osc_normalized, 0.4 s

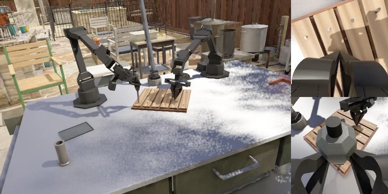R 278 -213 138, -7 69 -72, 99 11 0, 31. L 352 -19 35, 13 -22 -97, -86 -52 0, 0. Camera 1384 -551 574, -86 29 -41, 35 93 -8

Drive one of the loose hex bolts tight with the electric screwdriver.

[0.000, 0.000, -0.007, 0.000, 0.000, 0.000, 0.21, -0.001, 0.001, -0.002, 0.000, 0.000, 0.000, 1.00]
